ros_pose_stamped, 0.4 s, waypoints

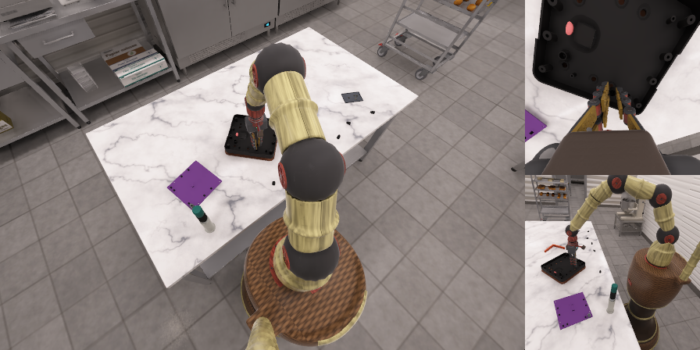R 579 -254 74, -1 0 -100, -39 -92 0, 14. Base. Camera 32 147 982, 38 -30 -88, -62 -78 0
pose: {position: {x: 0.5786, y: -0.2544, z: 0.0742}, orientation: {x: 0.980, y: -0.197, z: -0.004, w: 0.001}}
gripper: {position: 0.0142}
base: {forward: 0.0000, left: 0.0000, turn_left: 0.000}

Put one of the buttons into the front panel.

pose: {position: {x: 0.5798, y: -0.2529, z: 0.0662}, orientation: {x: 0.980, y: -0.199, z: 0.000, w: 0.000}}
gripper: {position: 0.0088}
